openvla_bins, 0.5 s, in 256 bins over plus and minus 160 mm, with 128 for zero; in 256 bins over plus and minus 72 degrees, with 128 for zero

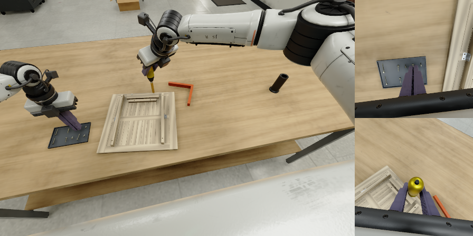R -118 -199 608, -39 11 91, 74 -55 38, 32. L -411 35 599, 1 59 81, 97 -20 14, 2. Base. Head -12 55. Camera 541, 0 -57 -82

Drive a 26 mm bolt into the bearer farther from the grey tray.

130 129 130 128 128 128 0 172 97 121 151 157 142 0 128 128 128 128 128
